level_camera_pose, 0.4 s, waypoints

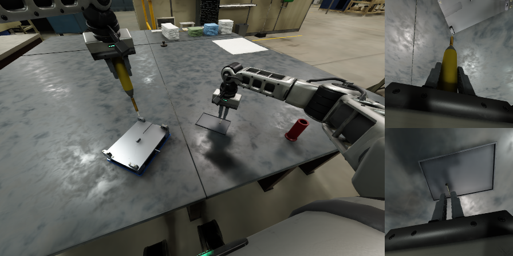R 143 426 476, 0 100 0, -90 0 44, 11. L -237 203 447, -14 95 27, -88 0 -47, 34. Base. Head -18 47. Camera 459, 0 73 68, 100 0 0
R536606369500600500410500544011 L441551362486595527412500453034 B500500500 E500500

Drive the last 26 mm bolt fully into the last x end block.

R534610368500600500409500542011 L441552361486595527412500453000
